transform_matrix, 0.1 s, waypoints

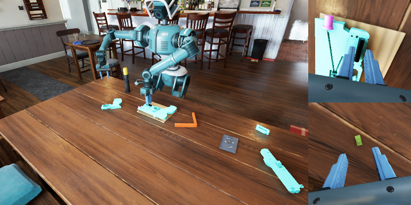R 356 -414 837, 0 0 -100, 70 -71 0, 44. L 447 146 812, 1 1 -100, -100 0 -1, 17. Base. Camera 1280 825 1443, -69 -52 -51, -59 80 -3
right matrix: 0.709 0.705 -0.003 0.356 0.705 -0.709 0.000 -0.414 -0.002 -0.002 -1.000 0.837; gripper: 0.044
left matrix: 0.000 -1.000 0.010 0.447 -1.000 0.000 0.010 0.146 -0.010 -0.010 -1.000 0.812; gripper: 0.017
base: 0.000 0.000 0.000

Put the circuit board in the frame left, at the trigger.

right matrix: 0.708 0.707 0.000 0.356 0.707 -0.708 0.000 -0.413 0.000 0.000 -1.000 0.838
left matrix: 0.000 -1.000 0.010 0.447 -1.000 0.000 0.009 0.146 -0.009 -0.010 -1.000 0.857
